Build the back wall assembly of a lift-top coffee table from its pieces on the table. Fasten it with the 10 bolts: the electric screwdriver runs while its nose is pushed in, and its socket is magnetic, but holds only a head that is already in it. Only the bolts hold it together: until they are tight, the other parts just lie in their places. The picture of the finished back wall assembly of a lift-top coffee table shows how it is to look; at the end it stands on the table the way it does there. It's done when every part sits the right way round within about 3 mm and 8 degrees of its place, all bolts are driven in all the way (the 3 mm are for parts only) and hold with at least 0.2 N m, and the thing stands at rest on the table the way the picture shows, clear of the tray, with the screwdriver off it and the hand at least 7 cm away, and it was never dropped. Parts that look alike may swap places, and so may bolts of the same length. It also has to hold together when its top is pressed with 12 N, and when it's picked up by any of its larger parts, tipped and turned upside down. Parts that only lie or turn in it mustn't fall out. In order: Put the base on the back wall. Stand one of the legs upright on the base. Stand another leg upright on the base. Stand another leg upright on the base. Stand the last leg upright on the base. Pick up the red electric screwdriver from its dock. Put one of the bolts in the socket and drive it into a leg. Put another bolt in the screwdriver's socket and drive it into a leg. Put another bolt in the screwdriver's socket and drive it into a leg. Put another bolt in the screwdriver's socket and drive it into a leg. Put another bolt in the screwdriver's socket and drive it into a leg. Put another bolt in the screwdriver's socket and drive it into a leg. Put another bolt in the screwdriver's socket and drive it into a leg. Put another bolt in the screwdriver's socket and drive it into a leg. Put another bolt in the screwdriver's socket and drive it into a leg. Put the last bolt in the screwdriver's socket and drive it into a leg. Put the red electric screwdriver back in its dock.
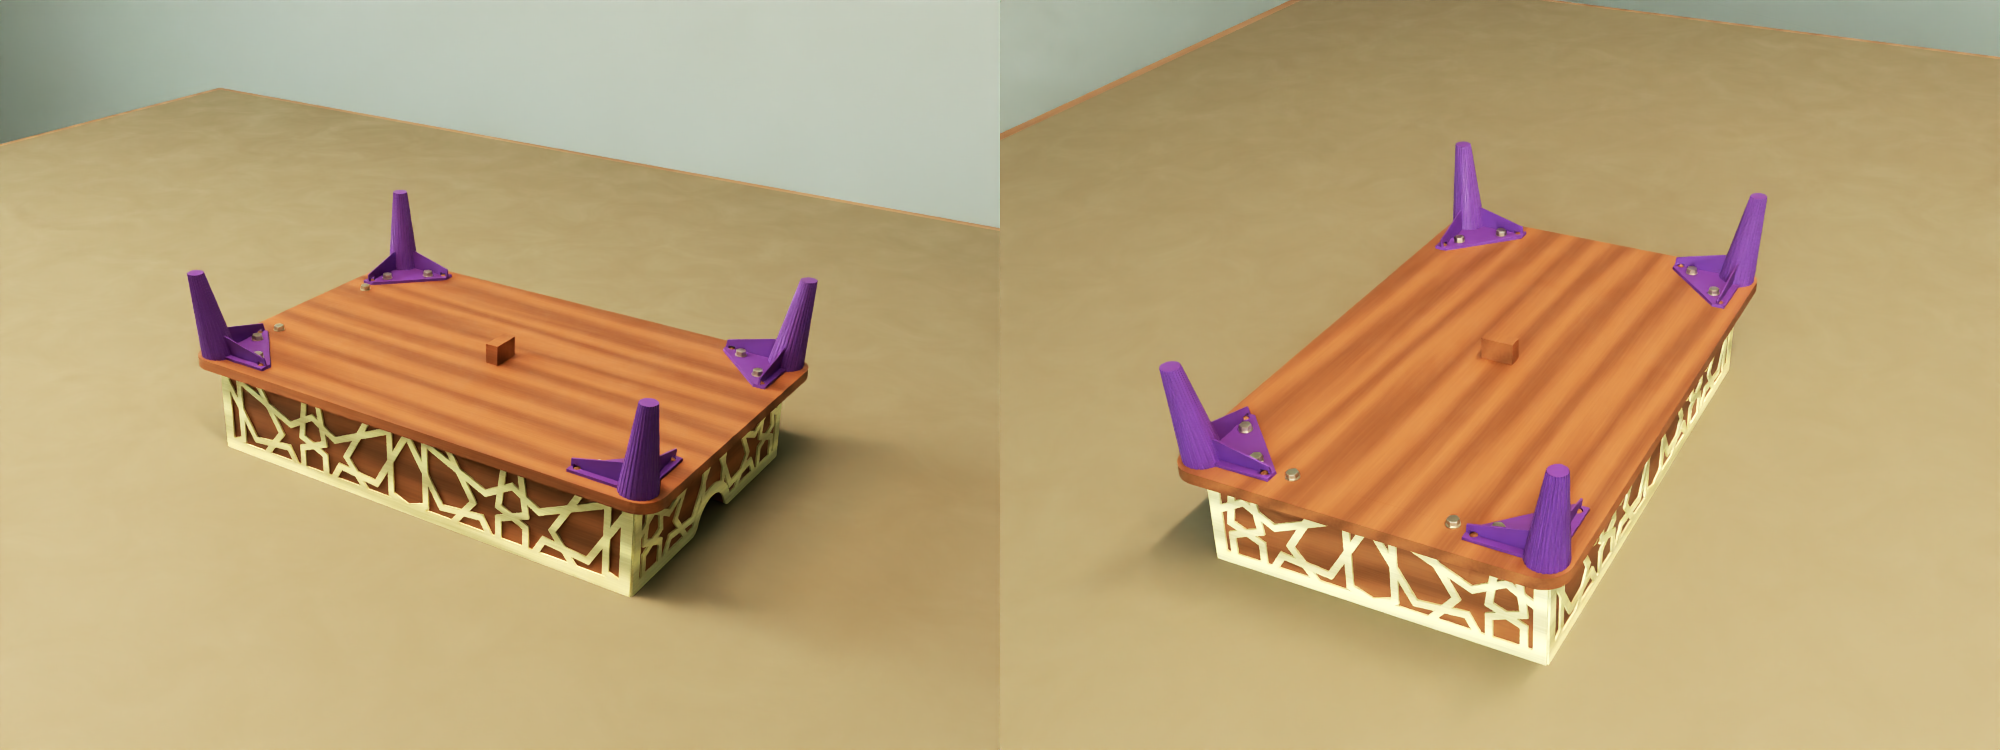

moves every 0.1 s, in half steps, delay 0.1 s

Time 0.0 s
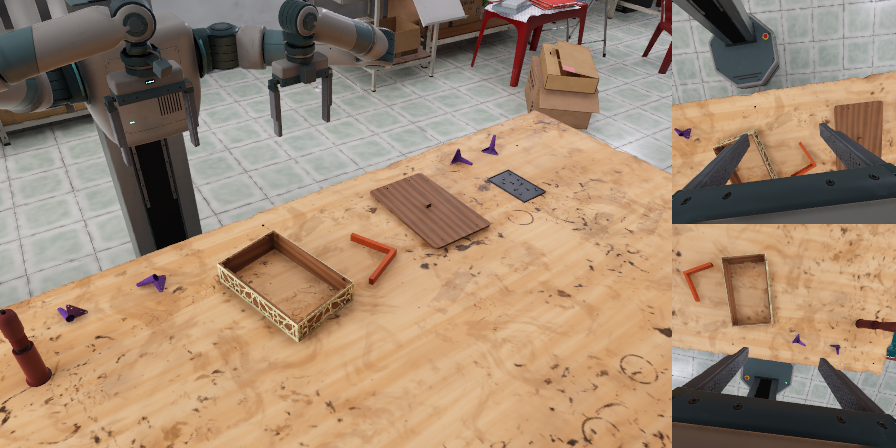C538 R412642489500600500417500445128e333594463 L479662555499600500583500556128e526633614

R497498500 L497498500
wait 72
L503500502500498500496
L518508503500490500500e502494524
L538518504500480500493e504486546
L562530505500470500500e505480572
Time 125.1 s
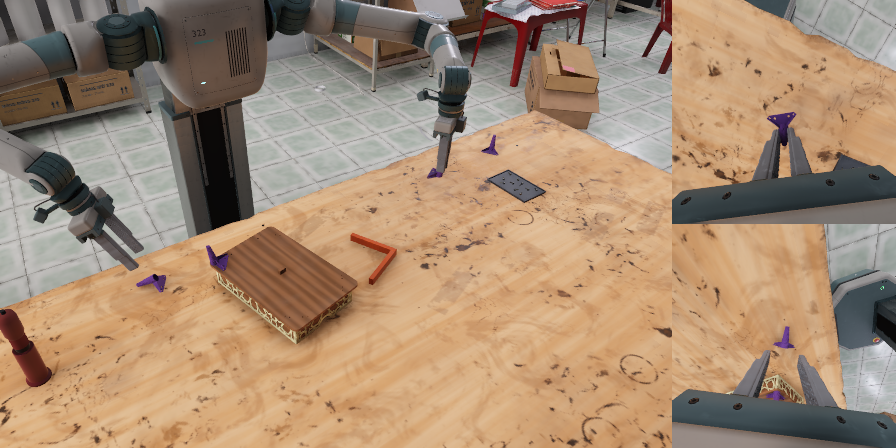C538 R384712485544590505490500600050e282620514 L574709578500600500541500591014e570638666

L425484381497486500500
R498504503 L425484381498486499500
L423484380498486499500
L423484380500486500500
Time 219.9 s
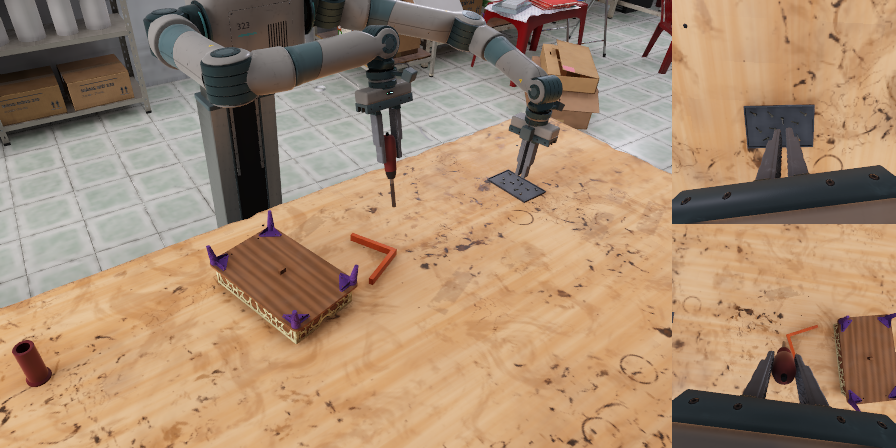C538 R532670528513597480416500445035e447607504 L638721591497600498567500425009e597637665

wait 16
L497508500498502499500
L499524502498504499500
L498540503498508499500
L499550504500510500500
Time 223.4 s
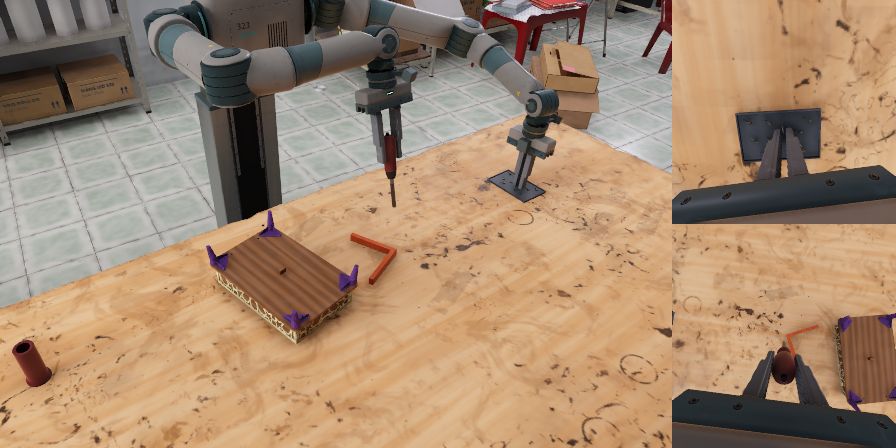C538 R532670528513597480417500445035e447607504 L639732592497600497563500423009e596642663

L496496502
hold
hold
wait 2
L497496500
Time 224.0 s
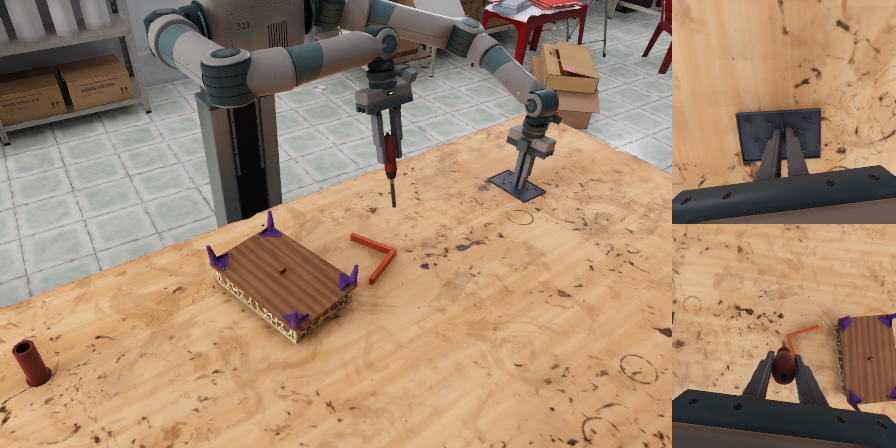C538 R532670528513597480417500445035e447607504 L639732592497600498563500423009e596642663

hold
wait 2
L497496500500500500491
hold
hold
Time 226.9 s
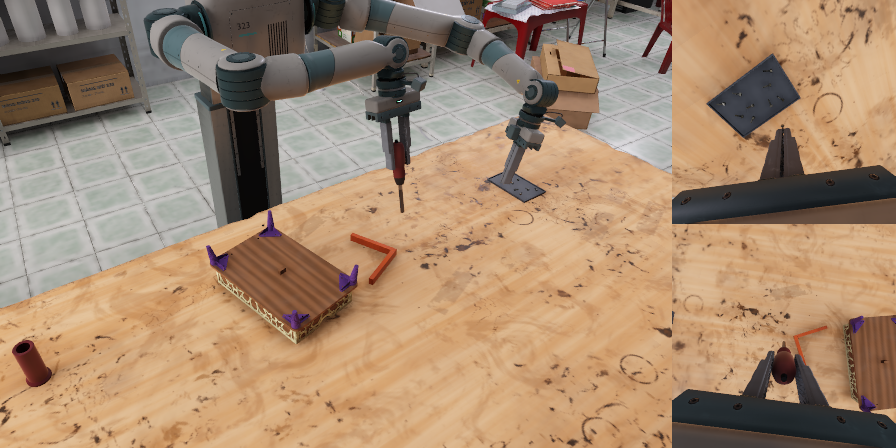C538 R538676531513597479417500445035e453611507 L623721581478596484512486402002e596641665

L452494468475546509500
L450492466474546508500
L450494466474546505500
L449494468471546505500
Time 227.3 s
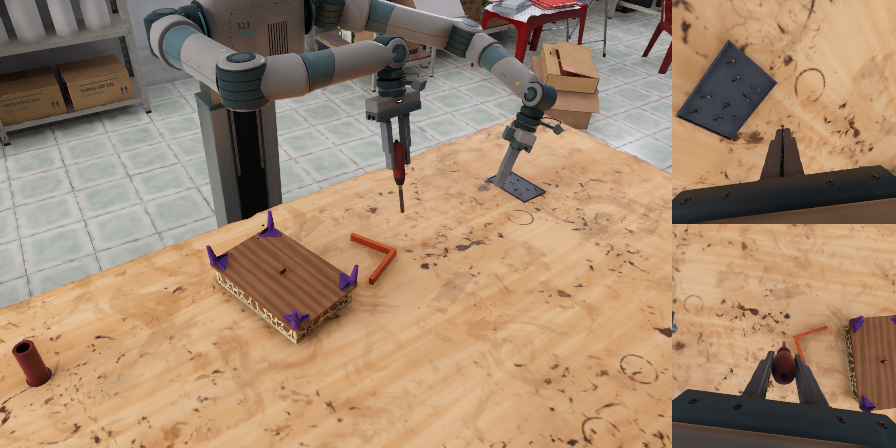C538 R538676531513597479417500445035e453611507 L616721576469592478488473404002e596643664

L450494469471544505500
L450494469471544505500
L450492469469542504500
L449492468468542503500
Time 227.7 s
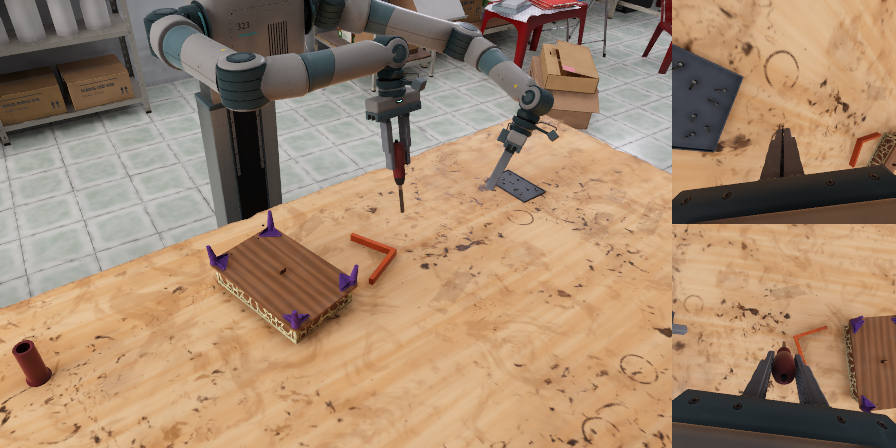C538 R538676532513597479417500445035e453611507 L609720571461588473468459415002e595645664

L450492469466542501500
L450492469466542501500
L453492469464542500500
L455490470463540502500
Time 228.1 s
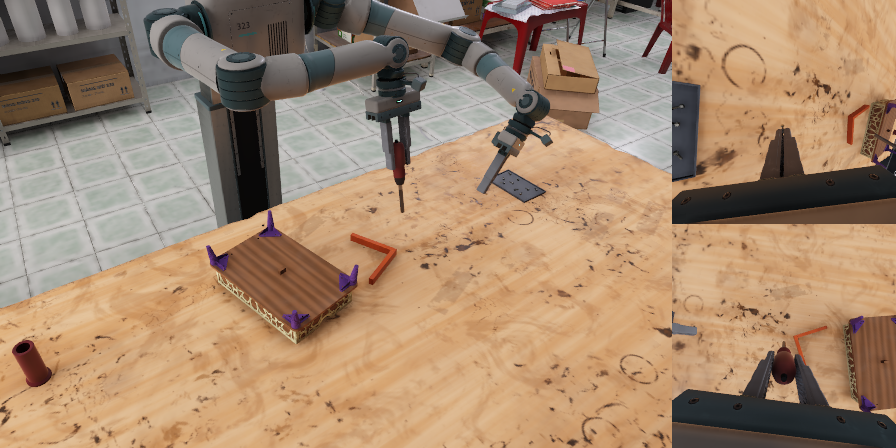C538 R538676532513597479417500445035e453611507 L602719566453582467451445432002e594649663

L452492470463540502500
L452490470462538501500
L449492471461536498500
L452490470460536497500
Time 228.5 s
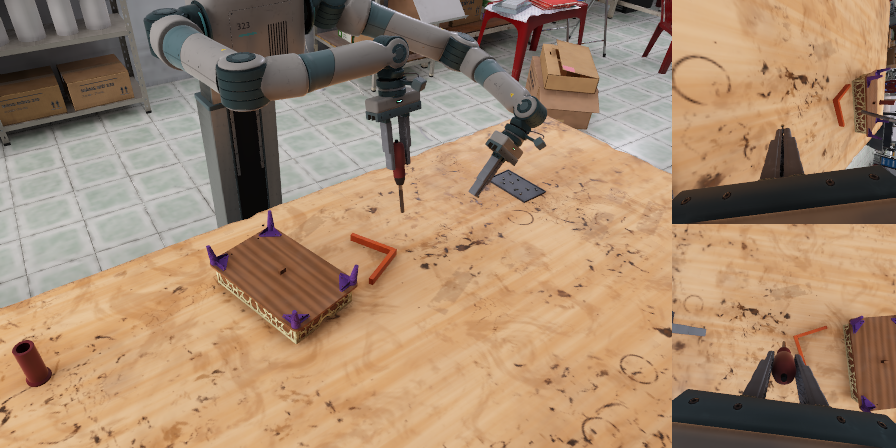C538 R538676531513597479417500445035e453611507 L595719561446575463439434456002e593652662

L453492469460534497500
L452492468460534497500
L452492468460534497500
L452492468458534495500
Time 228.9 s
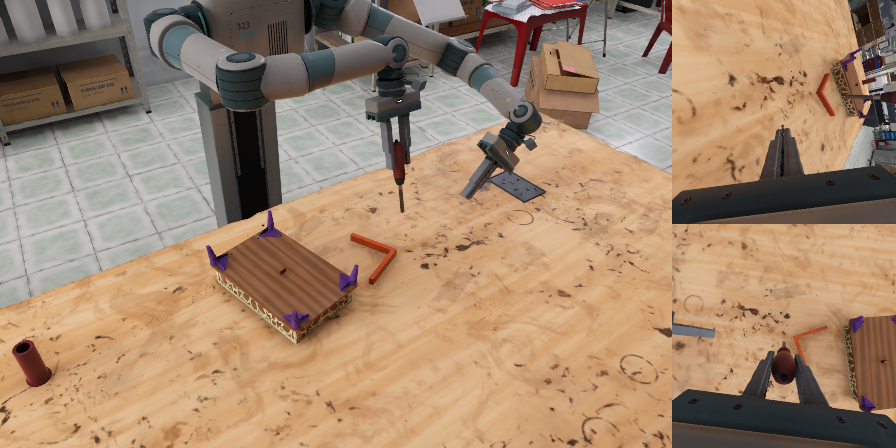C538 R538676532513597479417500445035e453611507 L588718556440568458432429482002e591656661

L455490470457532497500
L454492472455530496500
L454492472455528496500
L454490472454528494500
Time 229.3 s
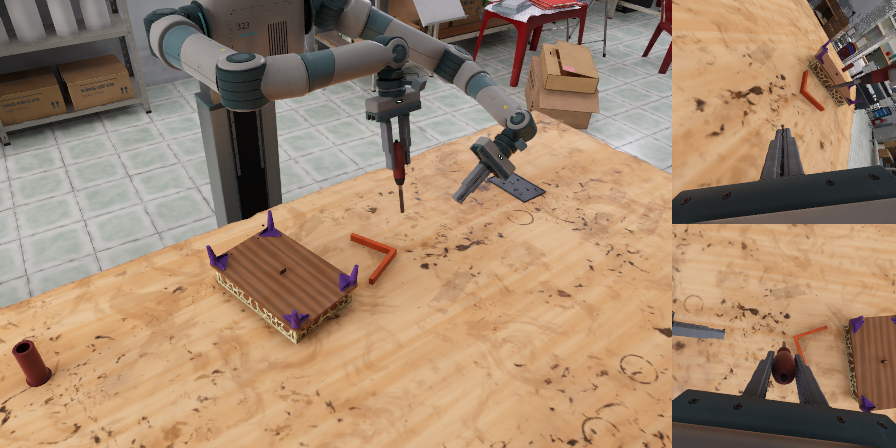C538 R538676531513597479417500445035e453611507 L582717552434559455430429510002e589661658

L454490472454528494500
L452490470455528493500
L455492470453526492500
L453490469453524492500
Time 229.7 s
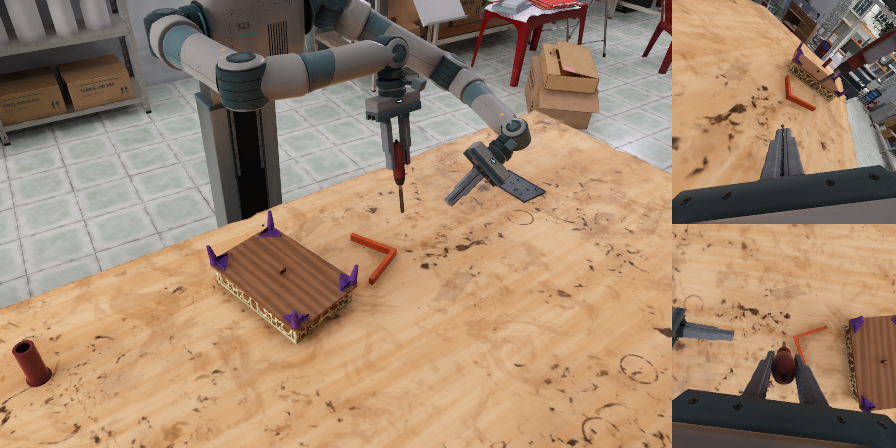C538 R538676531513597479417500445035e453611507 L575716547428550452431437536002e587667656

L455492470452522493500
L455490470451520492500
L454492472451520492500
L454490472451518492500
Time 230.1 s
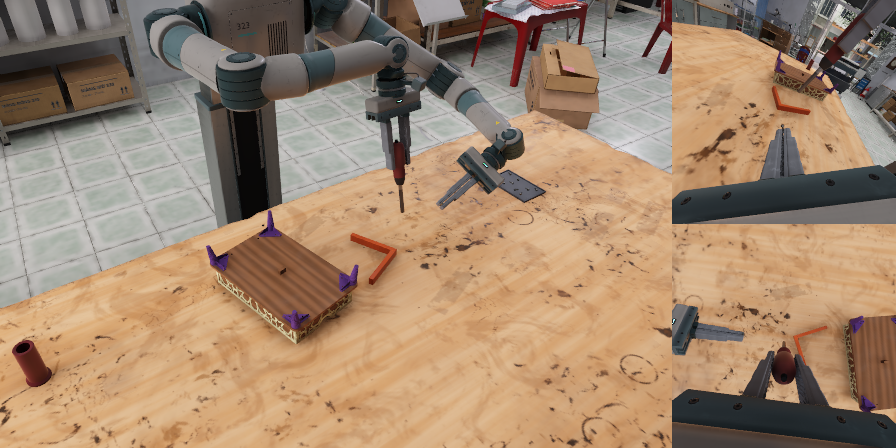C538 R538676531513597479417500445035e453611507 L569715542424541449434452558002e583672654

L452490470451518492500
L452490470449516491500
L452490470449514491500
L452492473450514489500
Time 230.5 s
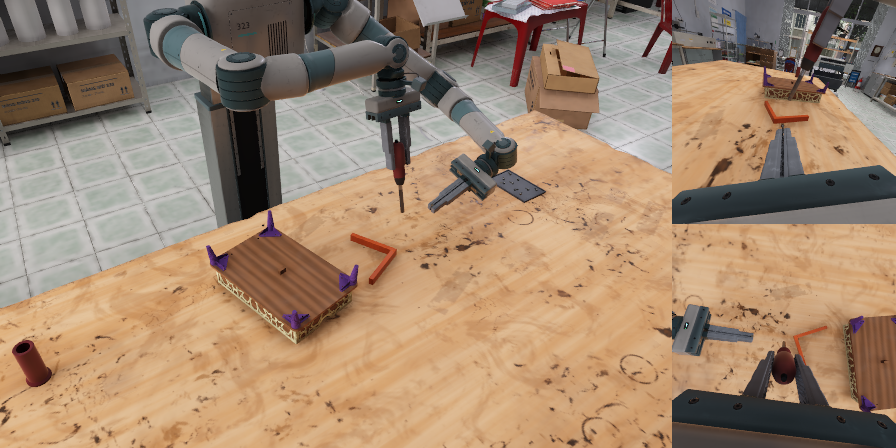C538 R538676531513597479417500445035e453611507 L562714538421531447439473574002e579678651

L455496473450512489500
L452500473456512491500
L446508468469508494500
L440514463
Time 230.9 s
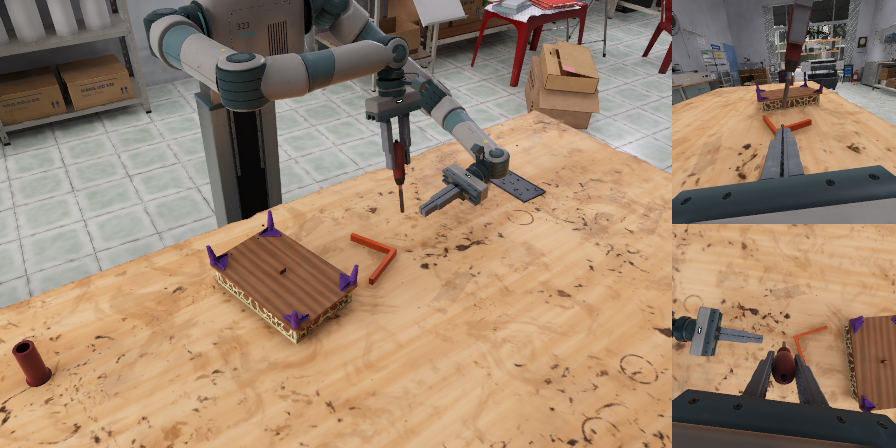C538 R538676532513597479417500445035e453611507 L555714533419521445443495582002e574684648

L438520462
L443522466e480516470
L460518477
hold
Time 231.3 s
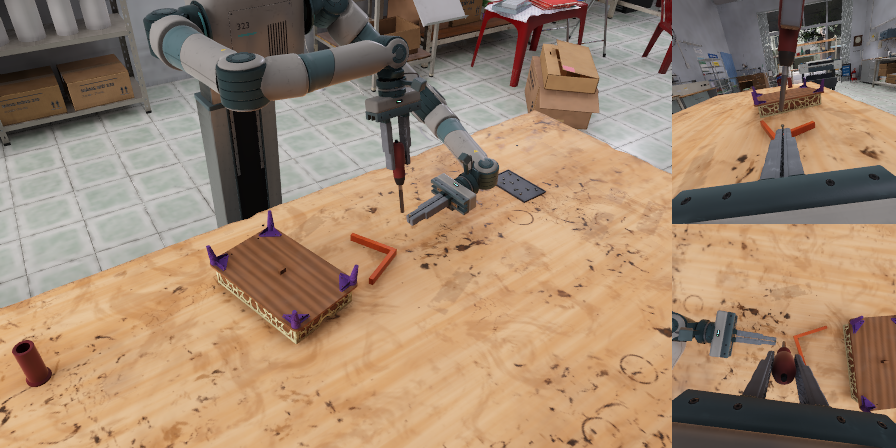C538 R538676531513597479417500445035e453611507 L547717528418519446445500583002e570688643

hold
L494498501
hold
hold
L497498500
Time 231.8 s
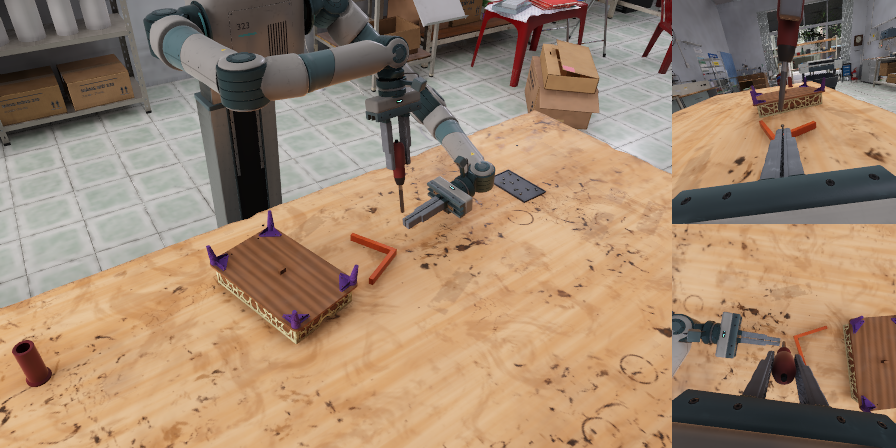C538 R538676532513597479417500445035e453611507 L545718527418519445444500583002e570688642

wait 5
R505504506
R512514514
R515524517
R512526514
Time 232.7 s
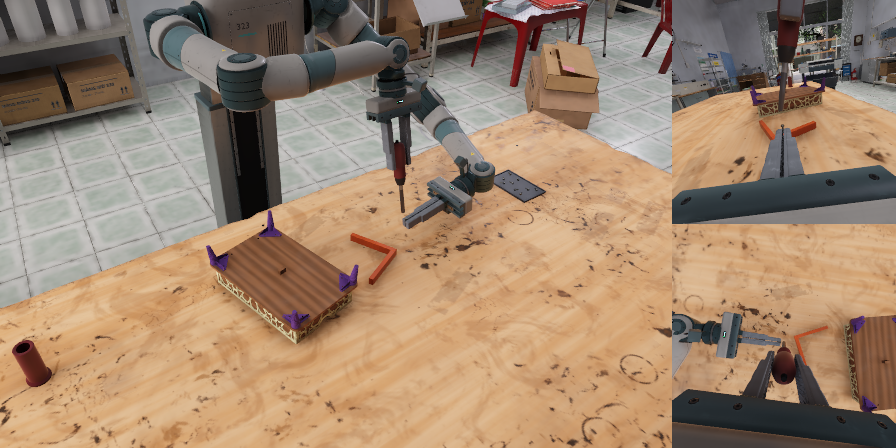C538 R539677532513597480417500445035e454612508 L545718527418519445444500583002e570688642

R505520509
hold
hold
hold
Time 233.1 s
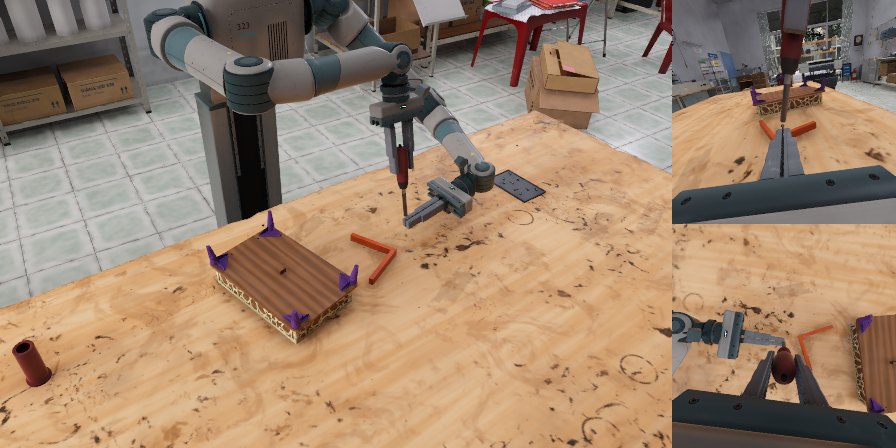C538 R541681534513597479416499445035e456614509 L545718527418519445444500583002e570688642

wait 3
R497498500
R497500500
R496504499
R496506499
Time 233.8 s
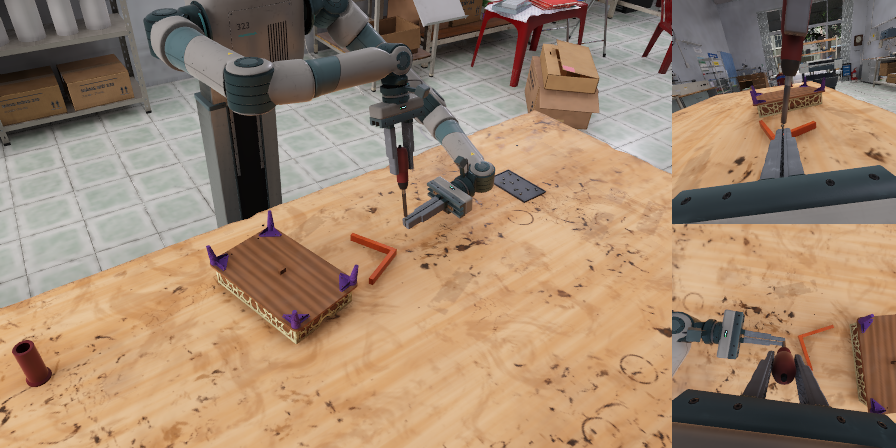C538 R541681534513597479417500445035e456614509 L545718527418519445444500583002e570688642

R496506499
R497506500
hold
R496496502
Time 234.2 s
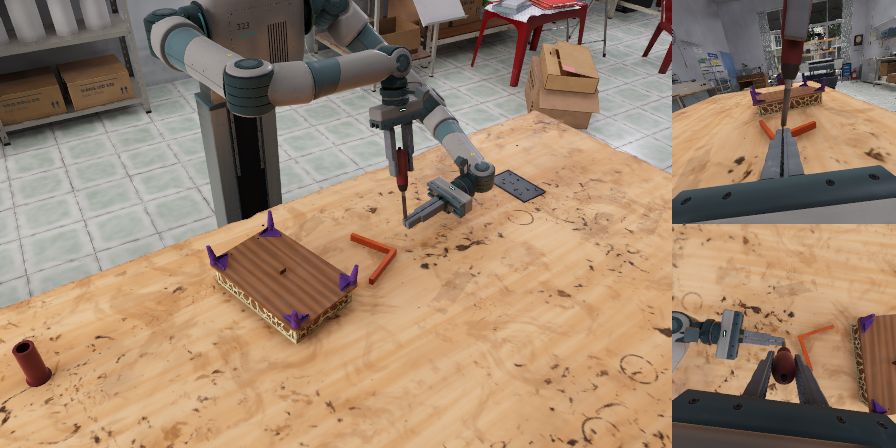C538 R541683534513597479417500445035e456615509 L545718527418519445444500583002e570688642

R496494502
hold
hold
hold
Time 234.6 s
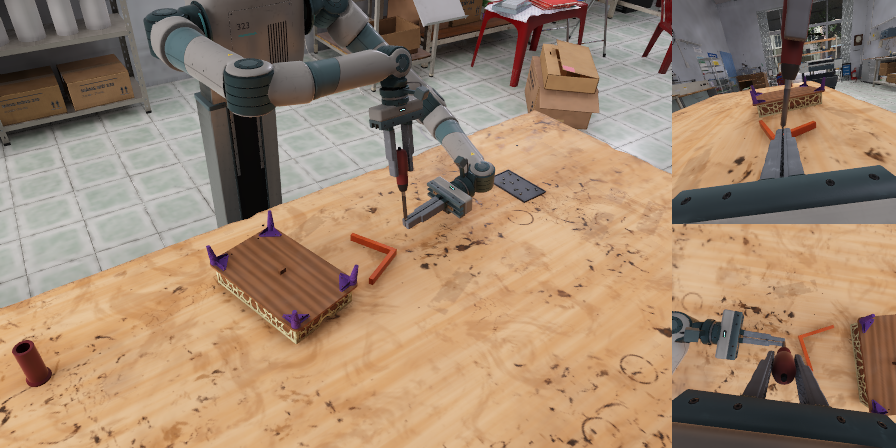C538 R541682534513597479417500445035e456615509 L545718527418519445444500583002e570688642

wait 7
R497498500502498501500
R498498499
R500498497
R499498494502500501500
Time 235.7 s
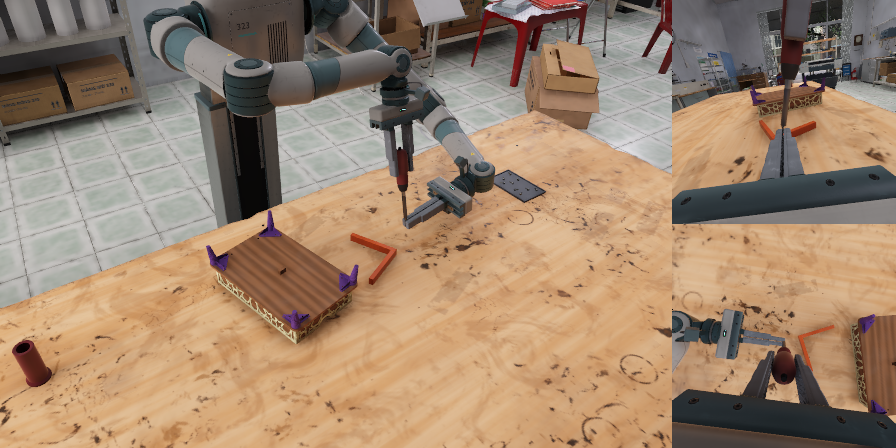C538 R541682534513597480417500444035e456615509 L545718527418519445444500583002e570688642

R501498493505500504500
R504496488512500507500
R510494480519500512500
R515492471525500517500
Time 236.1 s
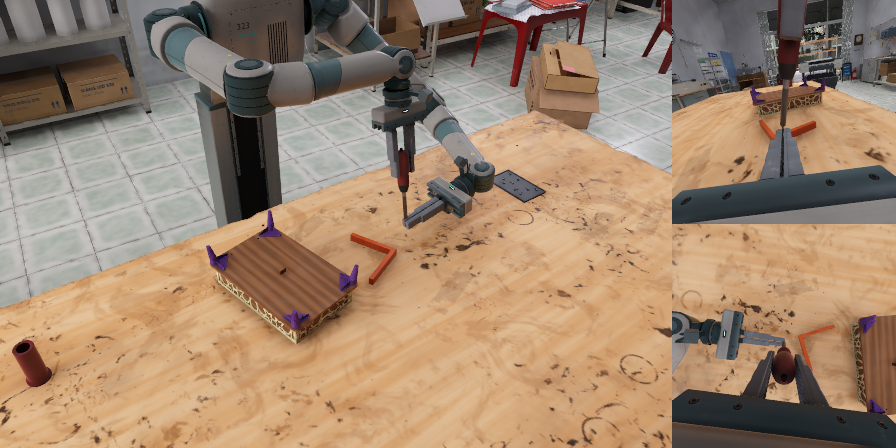C538 R541682532511598483417500444035e456615509 L545718527419520445444500583002e570688642

R517494468530500520500
R515494471528510516500
R508496483517524511500
R502498494509540505500
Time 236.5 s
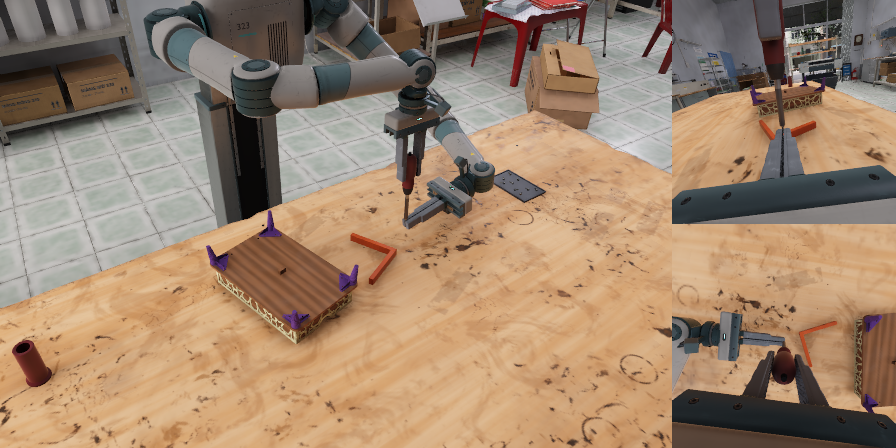C538 R544682527501600498416500446035e459616512 L545718527419519445444500583002e570688642

R497498500503550502500
R496498502502554501500
R496498502500554500500
R496498502500554500500
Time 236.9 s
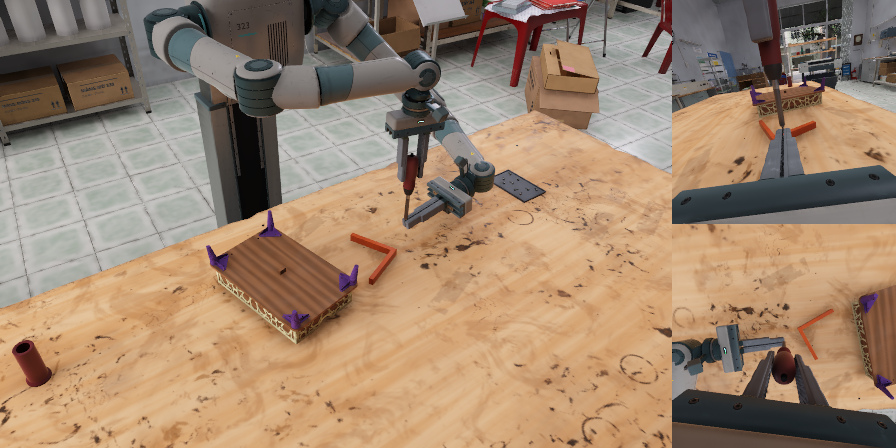C538 R545682527500600500405500468035e460617513 L545718527418520446444500583002e570688642

R496498502500554500500
R496498502502556501500
R498498503502556501500
R499498502502556501500
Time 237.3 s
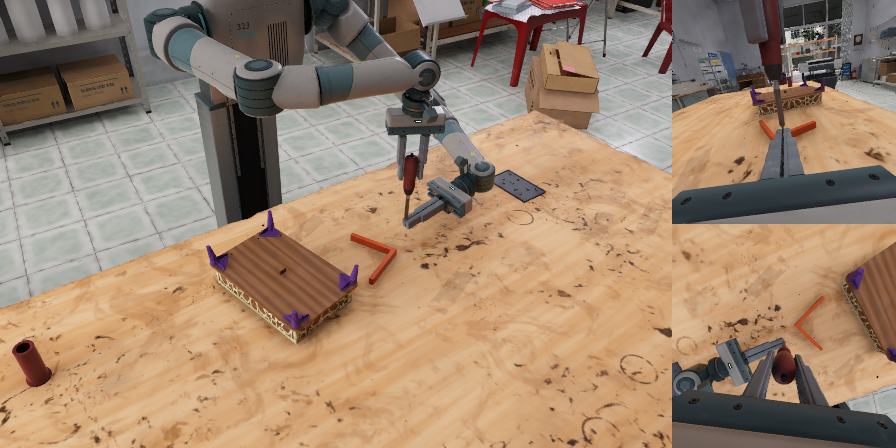C538 R545682527500600500400500496035e460617513 L545718527418520446444500583002e570688642

R499498502500556500500
R497496500500554500500
R496496502501554498500
R494496501501554498500
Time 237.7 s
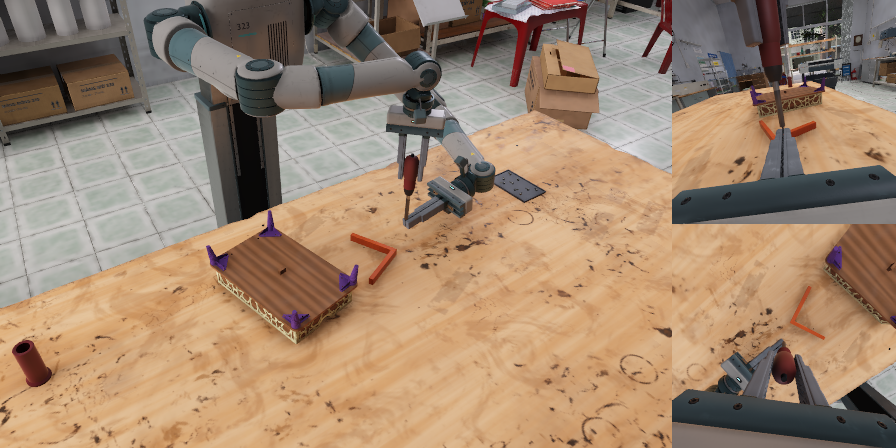C538 R545682527500600500403500525035e461617513 L545718527418519445444500583001e570688642

R494496501501556498500
R496496502502556501500
R497496500502556501500
R499496502502546501500
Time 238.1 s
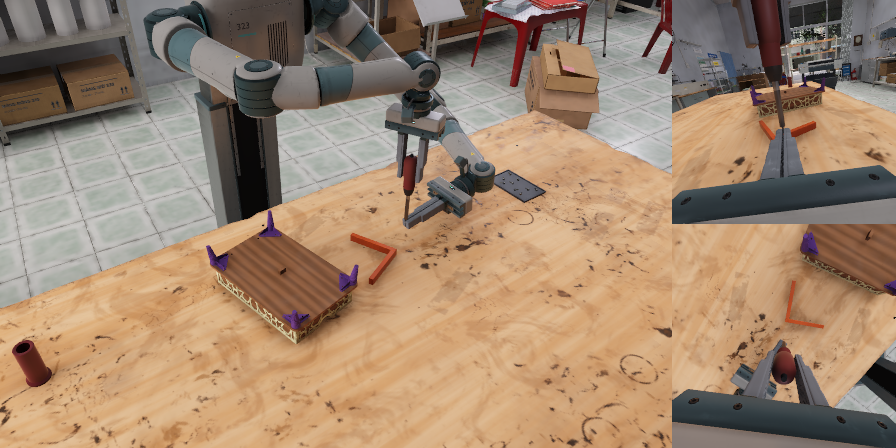C538 R545682527500600500415500552035e460617513 L545718527418519446444500583001e570688642

R498496503500530500500
hold
hold
hold
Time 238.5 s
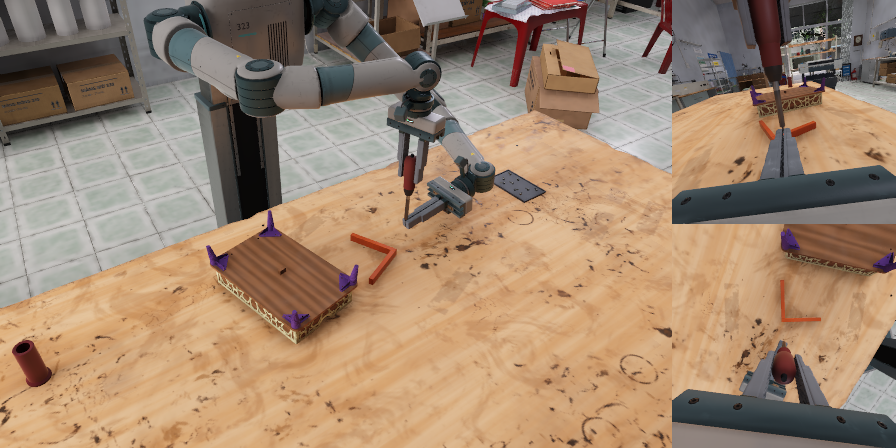C538 R545682527500600500424500565035e461617513 L545718527418519446444500583002e570688642

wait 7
R497494500
hold
R496492502
hold
hold
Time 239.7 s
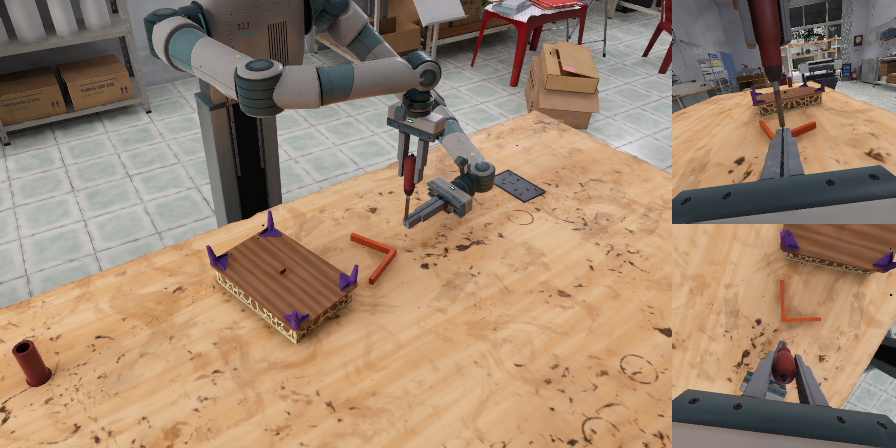C538 R545682527500600500425500566035e461617513 L545718527418519445444500583002e570688642

hold
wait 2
L497500500501500498515
L497500500501500498505
hold
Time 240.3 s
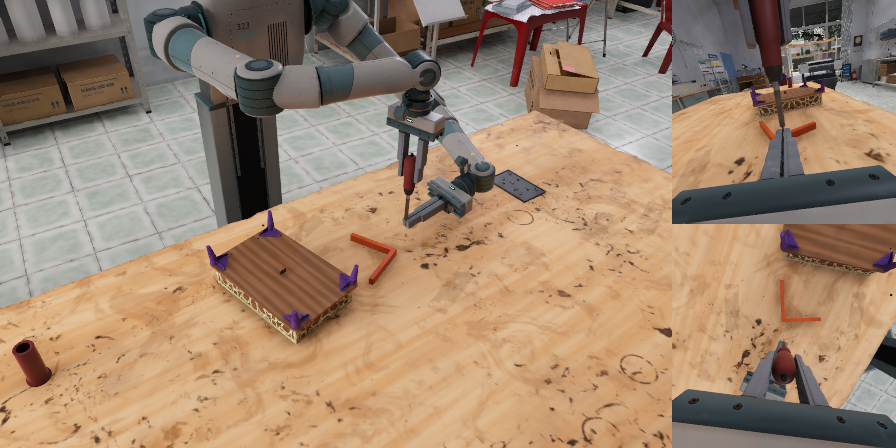C538 R545682527500600499425500566035e461617513 L545717527418519445444500583002e570688642

L497498500
R497496500
R497488500
R497480500
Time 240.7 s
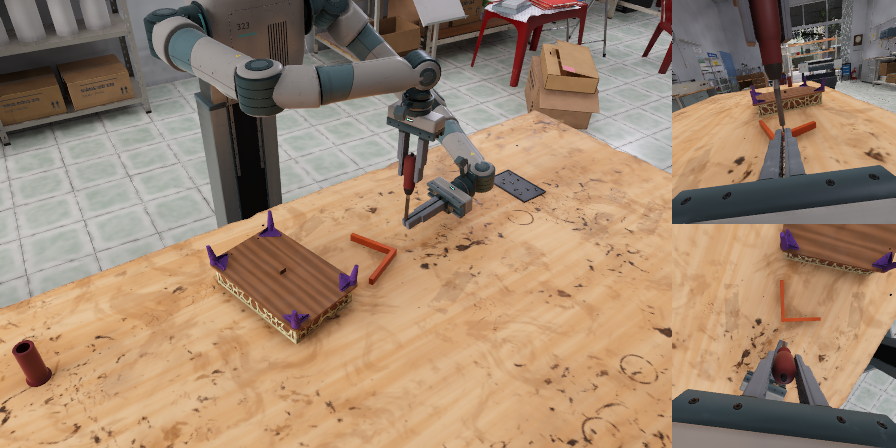C538 R545681527500600500425500566035e461617513 L545718527418520446445500583004e570688642

R497472500
R497468500
R497468500 L504498505
R497468500 L510498510
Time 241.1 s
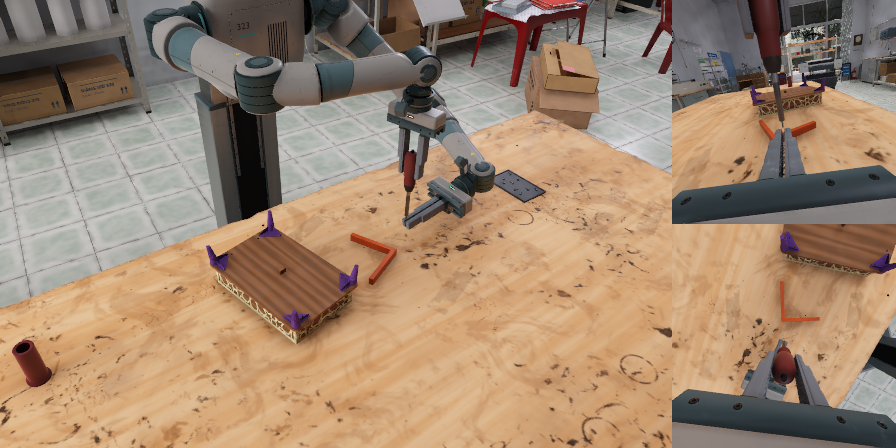C538 R545679527500600500425500566035e461615513 L545718527418520446444500583004e570688642

L518496516
L521496519
L516496515
hold
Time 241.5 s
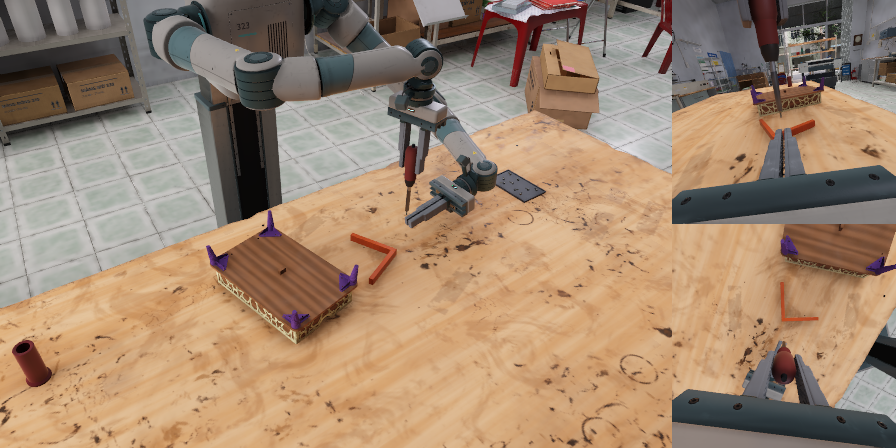C538 R545675527500600500425500566035e461613514 L547718528418520446445500583004e570688643

hold
hold
hold
hold
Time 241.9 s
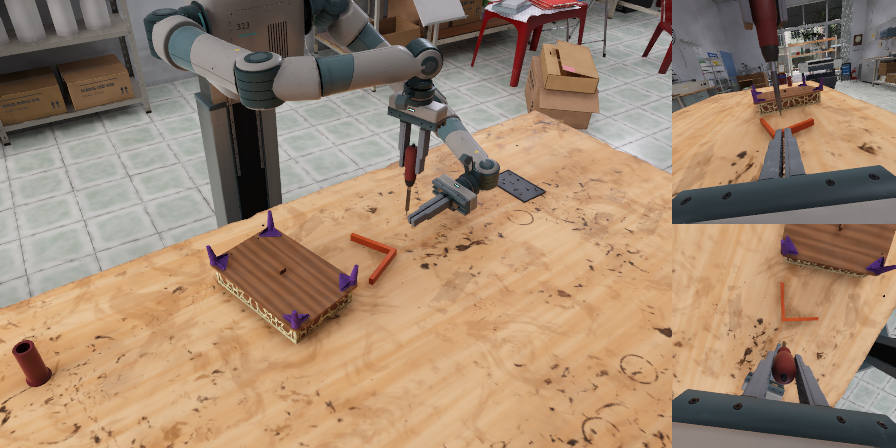C538 R545675527500600500425500566035e461613514 L549718529418520446444500583004e571687644

hold
hold
L497498500
hold
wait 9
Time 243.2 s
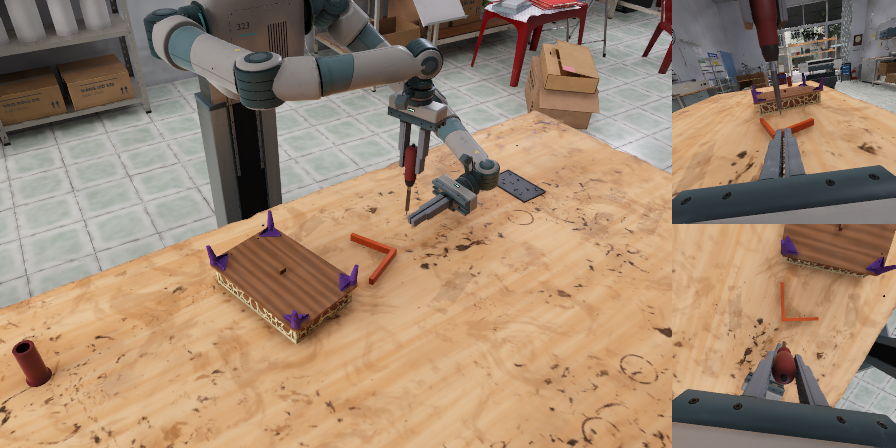C538 R545675527500600500425500566035e461613514 L549718529418520446444500583004e571687644

hold
hold
hold
hold
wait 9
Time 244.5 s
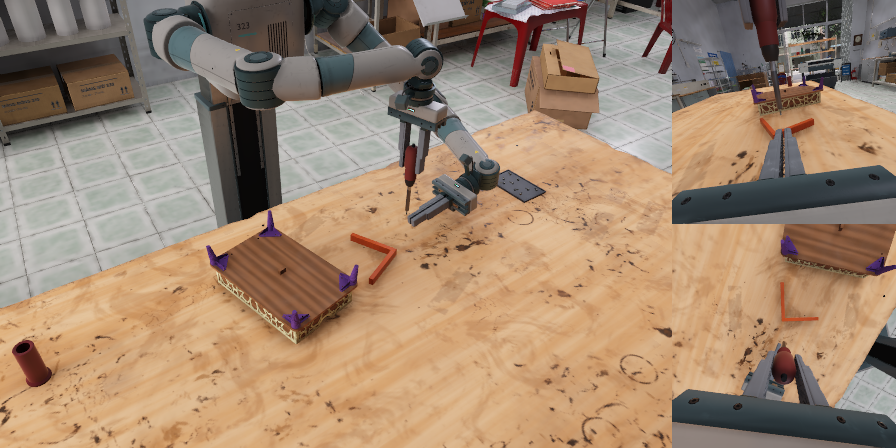C538 R545675527500600500425500566035e461613514 L549718529418520446444500583004e571687644

hold
hold
hold
hold
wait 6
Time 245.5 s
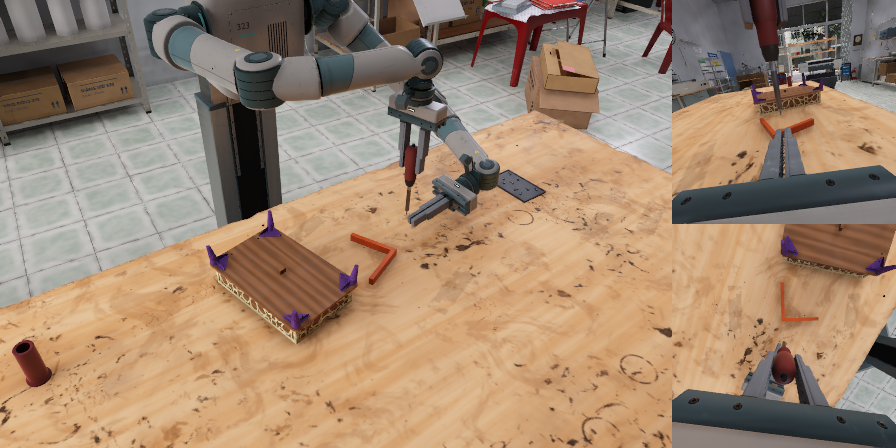C538 R545675527500600500425500566035e461613514 L549718529418520446444500583004e571687644

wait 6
R493484499 L505492506
R487464500 L522480517501500498500
R468450495 L547472534505500491500
R438450492500498500500 L570474550510500477500
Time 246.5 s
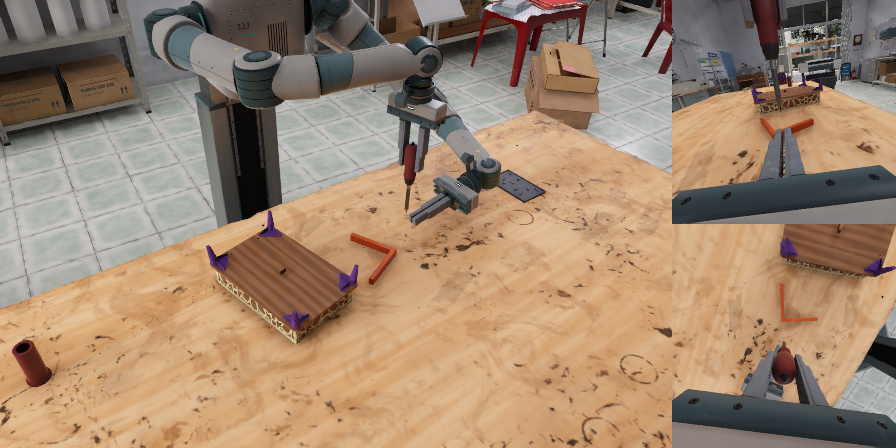C538 R544673527500600500425500566035e461612513 L550717530418520446444500583004e571687644

R404462486 L591482563514502465500
R381480481500496500500 L600492567519502456500
R367492475 L607498571523504454500
R363500477502496501500 L609500572524504453500
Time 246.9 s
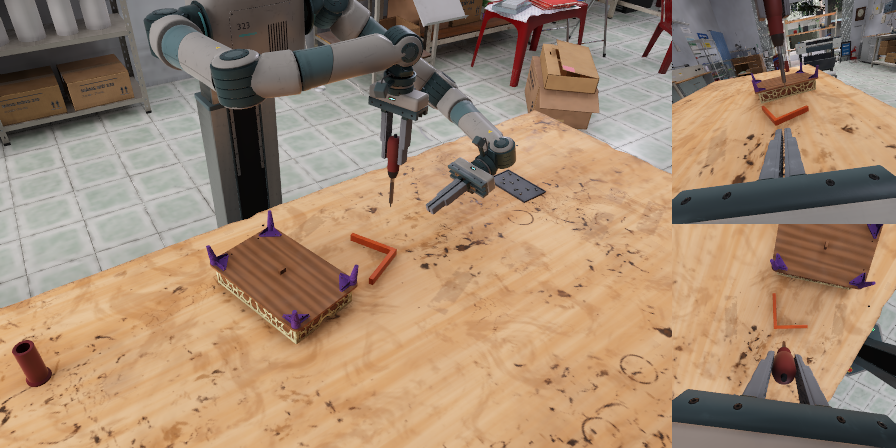C538 R532668525500600499424501565035e451609506 L564714539423537448445503584004e579679651

R362504479 L612500574524504453504
R363504480502496501500 L614500575522504452500
R363502480 L614498575524504453500
R363502480502496501500 L615496574524506453500
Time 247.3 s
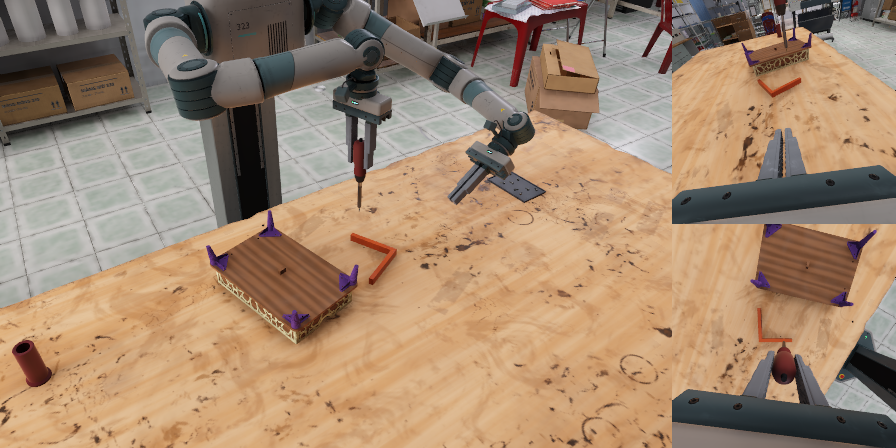C538 R512669521501600499423501563035e433610497 L581715550434561456448506585005e586668656

R361502481 L615494574524506453500
R362502479502496501500 L616492575524506453500
R362500479 L617492578526506454500
R362500479502496501500 L617492578526506454500
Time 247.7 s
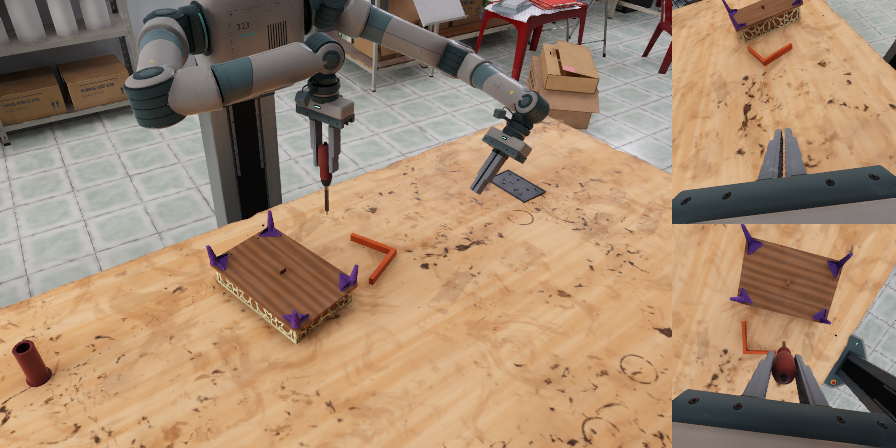C538 R491669518501600500421501562035e414612491 L598715561450580466452507587005e591658659

R362502479 L618494579526506454503
R365504479500496503500 L620494580526508454500
R366506480 L619492582527508455500
R366506480500496503500 L617490583528508454500
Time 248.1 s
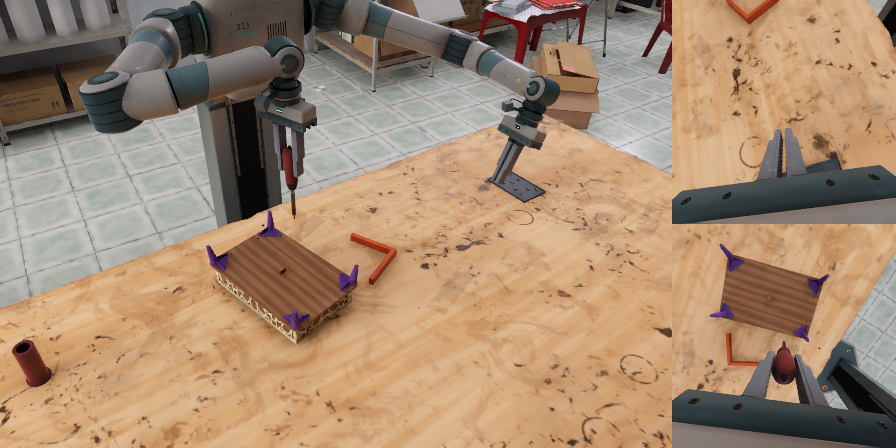C538 R471670515500600500420500560035e393613488 L617714573469593479457507590006e594650661

R372512482 L610496577527508455500
R388524484 L597510570525506458500
R414538487500498500500e409520516 L577528557524506463500
R446550491 L553542539520506468500
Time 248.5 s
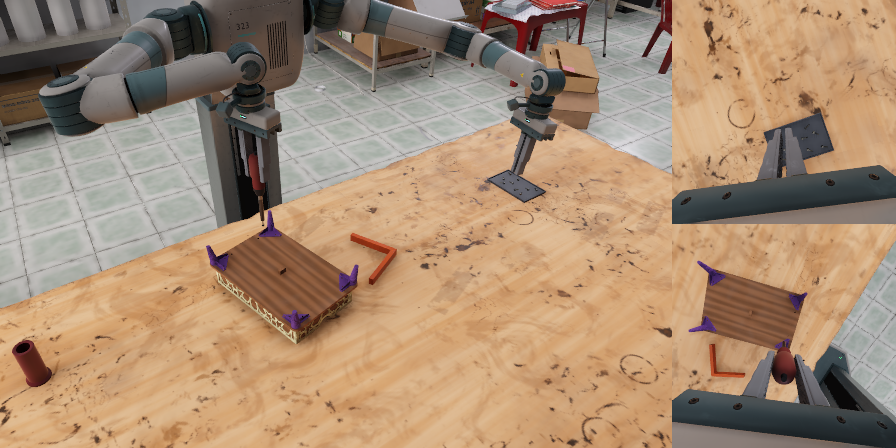C538 R453672512500600500419500559035e374616490 L633715584490599493461503592006e595645663

R472550496 L532546525517504475500
R487534500
L506516505
R496504502
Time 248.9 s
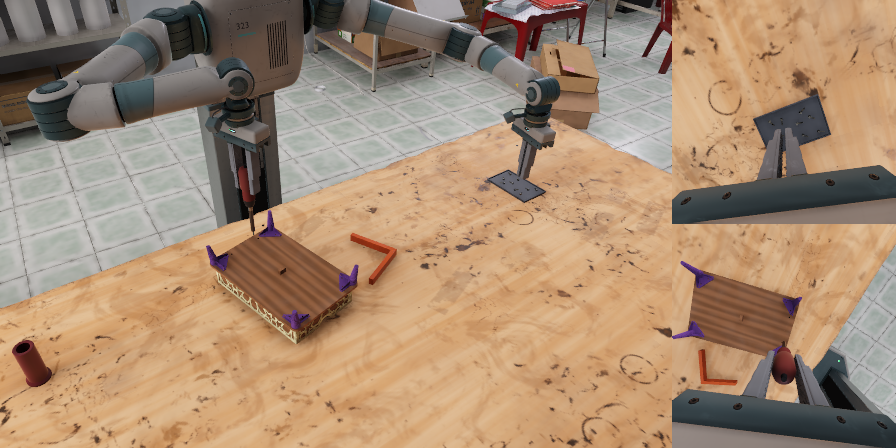C538 R448680511500600500419500559035e366619491 L639721588502600501464500593006e595646662

hold
hold
hold
hold
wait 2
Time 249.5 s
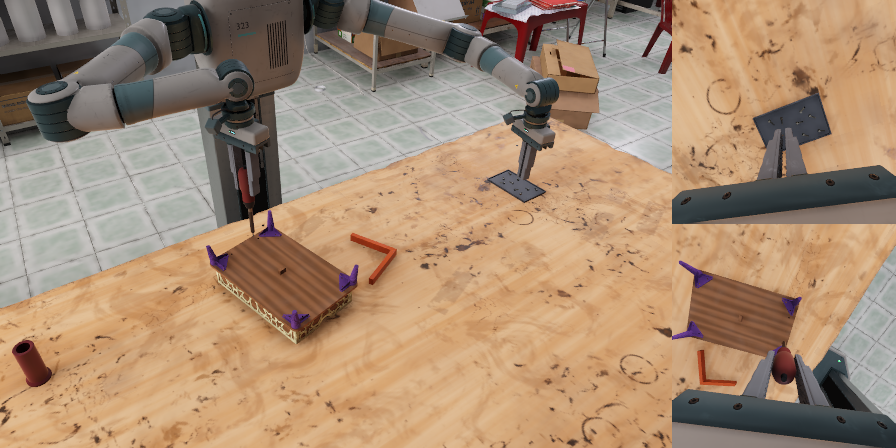C538 R448680511500600500419500559035e366620491 L639721588503600501464500593006e595646662

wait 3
R500492503
R509482505
R515480507
R514494505
R510510503
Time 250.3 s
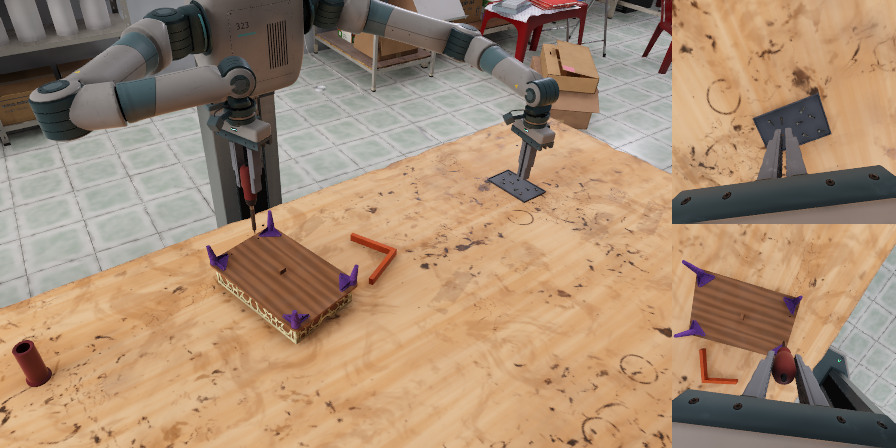C538 R450678512500600500419500559035e367619491 L639721588503600501464500593006e595646662

hold
R500510500
hold
hold
